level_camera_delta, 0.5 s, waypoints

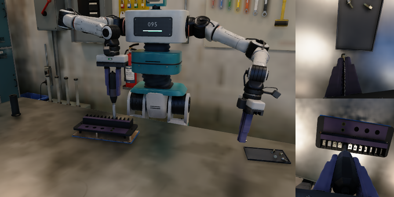R -151 308 1090, 0 100 -1, -97 0 25, 33. L 369 445 909, -14 99 -5, 5 -5 -100, 4. Base. Camera 495, 0 29 96, 100 0 0

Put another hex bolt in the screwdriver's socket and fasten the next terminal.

R500504501500500499467 L421490532480570512497 B500500500
